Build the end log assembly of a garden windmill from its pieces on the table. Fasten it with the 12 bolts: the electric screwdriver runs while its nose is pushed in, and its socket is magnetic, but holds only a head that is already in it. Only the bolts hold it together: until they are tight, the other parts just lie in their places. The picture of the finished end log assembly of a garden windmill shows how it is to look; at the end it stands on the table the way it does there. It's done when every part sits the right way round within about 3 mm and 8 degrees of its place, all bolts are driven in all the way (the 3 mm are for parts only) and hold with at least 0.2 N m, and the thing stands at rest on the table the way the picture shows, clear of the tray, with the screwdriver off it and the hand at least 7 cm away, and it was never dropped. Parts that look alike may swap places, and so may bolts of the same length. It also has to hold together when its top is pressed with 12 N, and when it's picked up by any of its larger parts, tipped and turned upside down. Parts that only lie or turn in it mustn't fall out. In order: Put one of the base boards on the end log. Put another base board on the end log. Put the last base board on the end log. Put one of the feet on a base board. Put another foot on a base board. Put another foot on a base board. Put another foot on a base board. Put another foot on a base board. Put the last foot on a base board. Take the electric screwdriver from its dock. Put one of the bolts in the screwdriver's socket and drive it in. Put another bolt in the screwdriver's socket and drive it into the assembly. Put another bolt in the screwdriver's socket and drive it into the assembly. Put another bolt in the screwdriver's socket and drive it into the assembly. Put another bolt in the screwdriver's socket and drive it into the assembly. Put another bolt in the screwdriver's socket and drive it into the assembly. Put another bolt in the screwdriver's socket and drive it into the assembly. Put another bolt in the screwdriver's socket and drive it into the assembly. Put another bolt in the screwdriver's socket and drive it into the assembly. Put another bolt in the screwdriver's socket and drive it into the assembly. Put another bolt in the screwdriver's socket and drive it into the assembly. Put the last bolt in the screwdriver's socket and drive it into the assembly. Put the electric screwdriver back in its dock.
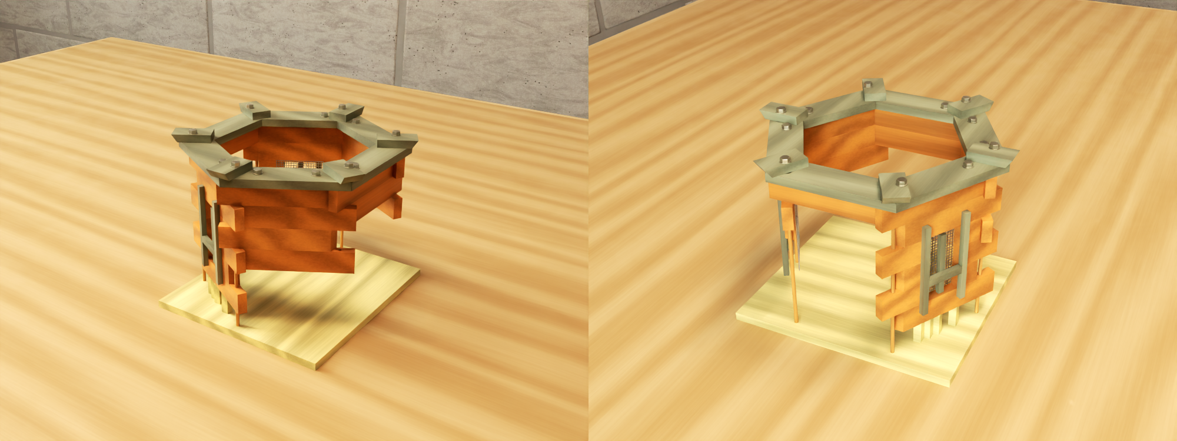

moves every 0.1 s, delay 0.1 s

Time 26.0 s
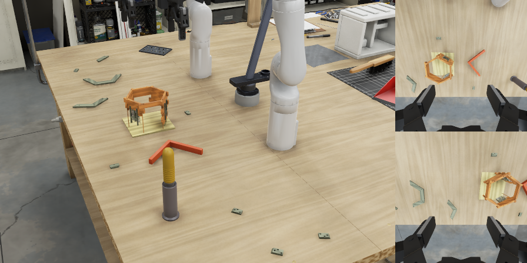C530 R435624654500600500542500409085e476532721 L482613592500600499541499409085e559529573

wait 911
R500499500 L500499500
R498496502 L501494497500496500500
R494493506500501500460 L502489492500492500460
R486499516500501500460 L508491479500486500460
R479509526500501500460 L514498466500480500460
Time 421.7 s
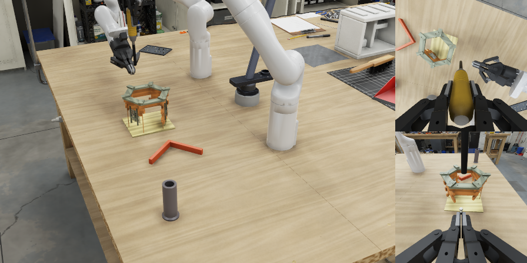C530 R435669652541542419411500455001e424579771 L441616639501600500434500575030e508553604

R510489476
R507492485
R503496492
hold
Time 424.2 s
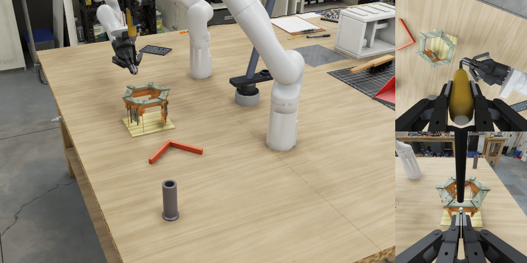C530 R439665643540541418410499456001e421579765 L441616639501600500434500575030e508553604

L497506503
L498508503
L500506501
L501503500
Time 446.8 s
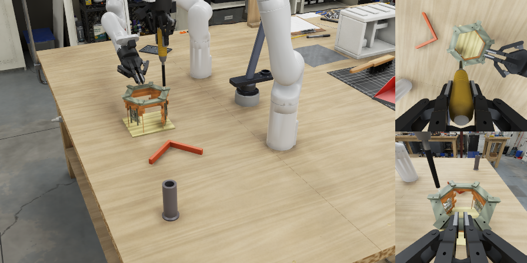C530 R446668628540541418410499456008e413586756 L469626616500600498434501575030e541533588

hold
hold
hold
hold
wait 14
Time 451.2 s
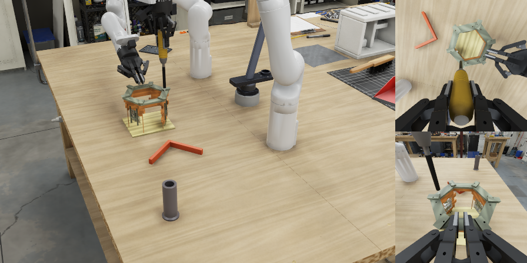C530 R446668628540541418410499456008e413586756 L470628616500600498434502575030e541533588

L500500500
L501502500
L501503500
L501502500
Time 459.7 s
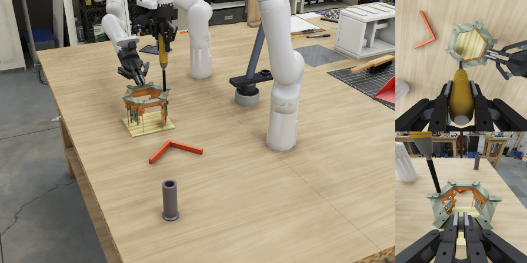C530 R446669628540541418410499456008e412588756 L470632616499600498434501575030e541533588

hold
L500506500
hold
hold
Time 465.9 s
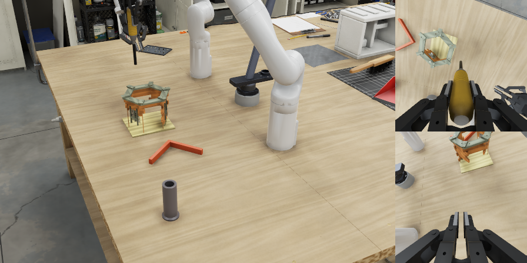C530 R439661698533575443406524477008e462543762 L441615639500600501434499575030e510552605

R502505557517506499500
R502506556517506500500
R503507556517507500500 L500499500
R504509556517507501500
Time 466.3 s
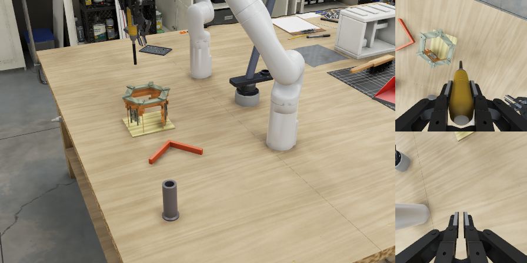C530 R440664721530586459405529492008e471538758 L441615639500600501434499575030e510552604

R504509555517507501500
R504509555517507501500
R504510555516507502500
R504511555516508503500
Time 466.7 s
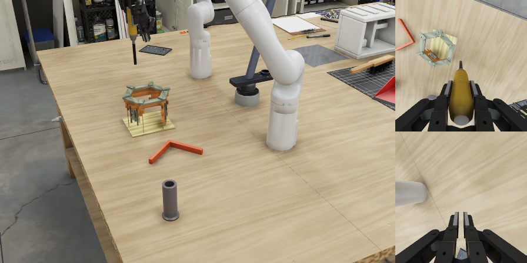C530 R442667745525594477404528509008e476536755 L441615639500600501434499575030e510552604

R506511555516508503500
R507512555516507504500
R505514554516508504500
R503516552516508504500
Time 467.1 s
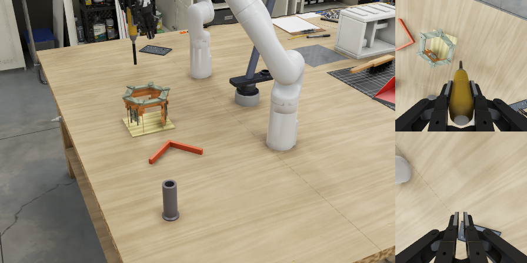C530 R444672768519598495405520525008e478535754 L441615639500600501434499575030e510552604

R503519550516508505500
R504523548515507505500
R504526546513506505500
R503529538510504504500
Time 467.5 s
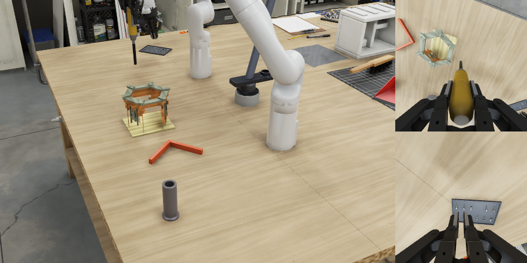C530 R446680789514598514409508540008e474537756 L441615639500600501434499575030e510552604

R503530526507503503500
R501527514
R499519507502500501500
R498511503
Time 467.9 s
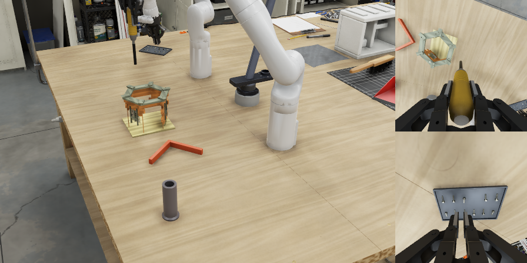C530 R448692801511597522411500545008e463543763 L441615639500600501434499575030e510552604

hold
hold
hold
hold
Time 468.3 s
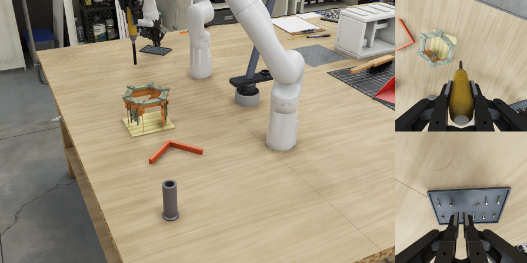C530 R447695802511597523410499545008e460544764 L441615639500600501434499575030e510552604

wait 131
R500498500
R500494500
R499492502500501500500
R498494503500504500500
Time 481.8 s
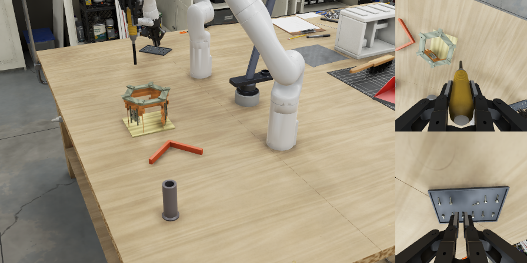C530 R447694802511597523410499544008e461544763 L441615639500600501434499575030e510552604

R497496503499510501500
R496498503499517502500
R497500502499523501500
R497501502498527501500
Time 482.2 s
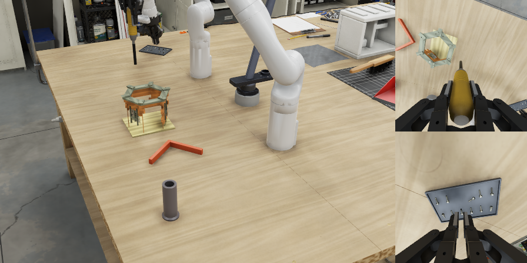C530 R446692803513597520420498560008e463543764 L441615639500600501434499575030e510552604

R496500501498528501500
R497500502499529500500
R496500502500529499500
R496501502500528498500
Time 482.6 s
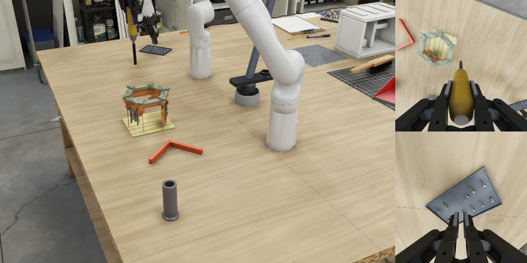C530 R445692804519598512452499588008e459546766 L441615639500600501434499575030e510552604

R495501502500527498500
R496502502500525498500
R496502502500520498500
R497502502500512499500
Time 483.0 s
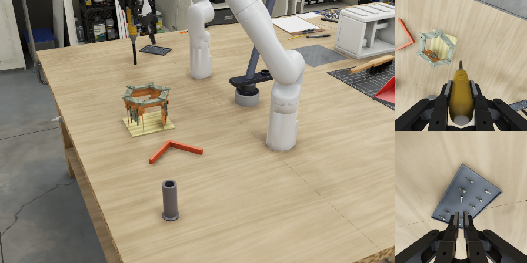C530 R443692805524597503488500599008e454550768 L441615639500600501434499575030e510552604

R499504502500506499500
R500507501
R501508500500501500500
hold
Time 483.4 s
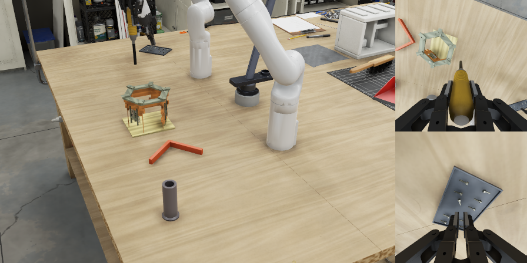C530 R443694805526597501497500600008e451552770 L441615639500600501434499575030e510552604

hold
hold
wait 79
R500500500500499500500
R500502500500497500500
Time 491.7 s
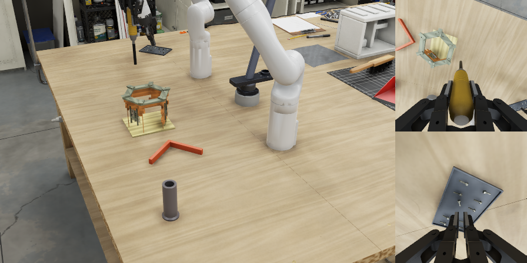C530 R443695805525597501497500600008e451553770 L441615639500600501434499575030e510552604

R499504499500495500500
R499507498500493500500
R500509499500491500500
R500510500500492500500
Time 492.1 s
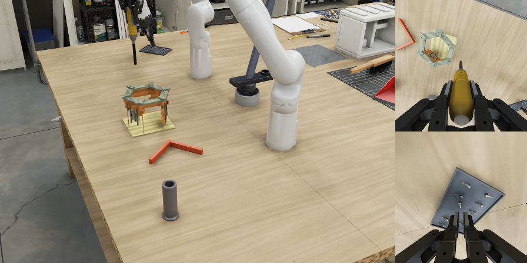C530 R443696805525597503491500600008e450553770 L441615639500600501434499575030e510552604

R499509500500495500500
R500506499
R500504499
hold
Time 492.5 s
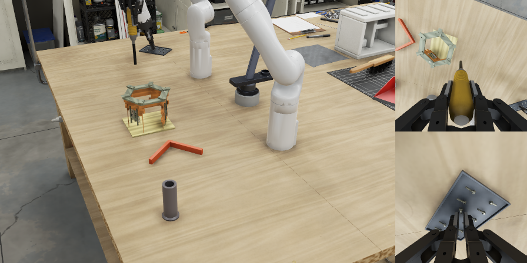C530 R443700805525597505483500599008e448555771 L441615639500600501434499575030e510552604

R500501500500500500492
hold
hold
hold
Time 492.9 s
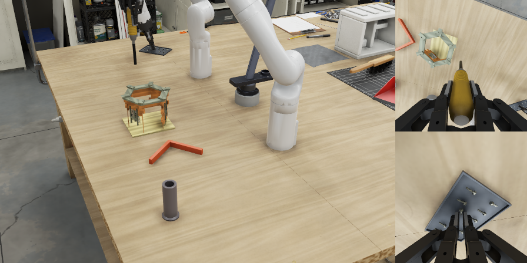C530 R442700805525597505483500598006e448555771 L441615639500600501434499575030e510552604

hold
hold
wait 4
R500499500
R500493500 L500499500500503500500
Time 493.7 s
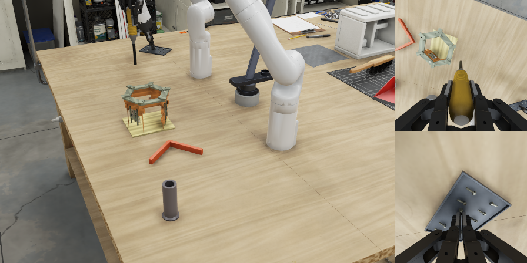C530 R442700805525597505483500598001e448555771 L441615639500600501434499575030e510552604

R500485498 L500499500500507500500
R499473489499498500500 L500499500500511500500
R499468476495495499500 L500499500500513500500
R496469464491490498500 L500499500500511501500
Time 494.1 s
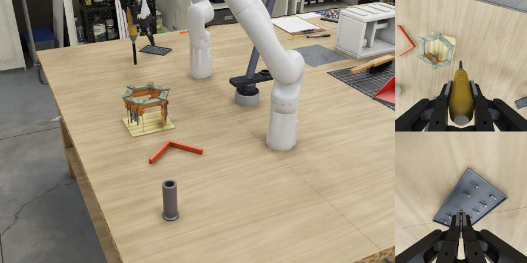C530 R442692802525597504481501598001e451551768 L441615639500600501443499582030e510552604

R496476455487487497500 L500499499500508501500
R494482449484484498500
R493486446482483499500
R494490444482483499500
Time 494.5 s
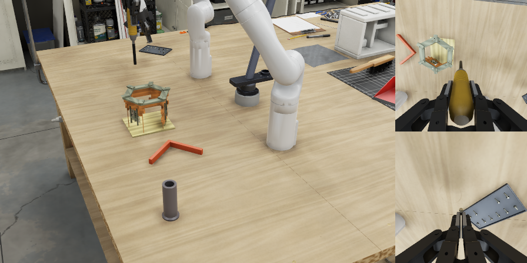C530 R440683782528596492461519590001e458545762 L441615639499600501452499588030e510552604

R495491444481482500500
R496492444481482501500
R496493445481483502500
R496494445480484502500
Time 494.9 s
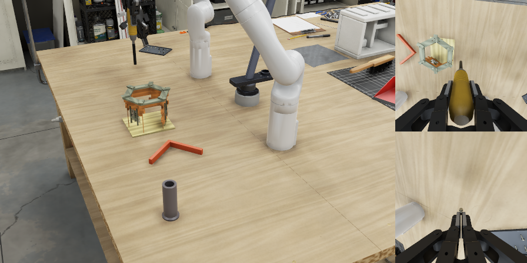C530 R438679759531592475440539569001e459544762 L441615639499600501452499587030e510552604

R496496445480484503500
R496497444480484504500
R496498443480485505500
R496498443480485506500
